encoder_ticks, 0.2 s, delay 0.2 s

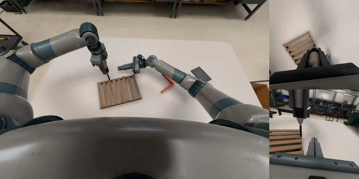R joints 40 20 -63 82 -76 40 -68, 584 130 84, 3 93 -36, 100 -3 0, 2. L joints 62 44 -70 120 -107 100 -21, 507 208 166, 0 1 -100, 100 -4 0, 36. Torso joints 768. Base. Camera 116 2 711, 42 1 -91, 2 -100 0
2502,2276,1333,2980,1179,2507,1275,2,2753,2545,1254,3415,826,3187,1814,36,768,0,0,2048

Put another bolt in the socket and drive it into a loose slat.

2502,2276,1333,2979,1179,2507,1275,4,2749,2544,1252,3413,821,3184,1813,0,768,0,0,2048
